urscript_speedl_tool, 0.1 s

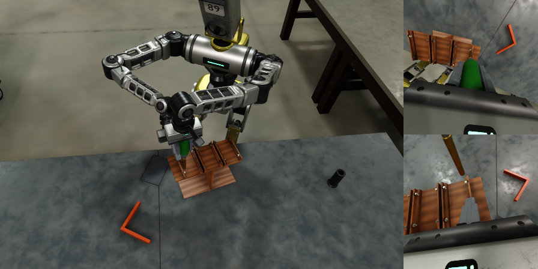R -67 900 600, 25 70 -67, -94 0 -35, 0. L -38 759 539, 0 100 0, -94 0 -35, 33. Base. Camera 1880, 2 78 62, 100 -3 0

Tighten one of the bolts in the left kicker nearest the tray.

speedl(in_tool([0.000, 0.000, 0.000, 0.00, 0.00, 0.00]), a=5) # right
rq_move(255) # right
speedl(in_tool([0.000, 0.000, 0.000, 0.00, 0.00, 0.00]), a=5) # left
rq_move(255) # left
set_base([0.000, 0.000, 0.00])
